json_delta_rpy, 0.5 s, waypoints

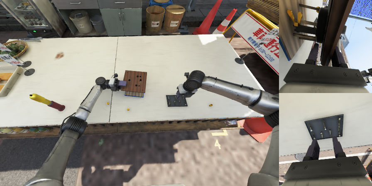R 487 -300 104, 0 0 -100, 0 -100 0, 40. L 582 87 94, -15 -99 0, 0 0 100, 40. Base. Head -2 63. Camera 223 -3 671, 45 -2 -89, -4 -100 0

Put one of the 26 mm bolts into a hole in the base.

{"right": {"position": {"x": -8.1, "y": 5.4, "z": -7.8}, "rotation": {"roll": 0.8, "pitch": 0.3, "yaw": 34.7}, "grip": 0.26}, "left": {"position": {"x": 4.6, "y": 41.6, "z": 2.0}, "rotation": {"roll": 1.7, "pitch": -0.1, "yaw": 0.0}}, "base": {"forward": 0.0, "left": -0.2, "turn_left": 0.0}}
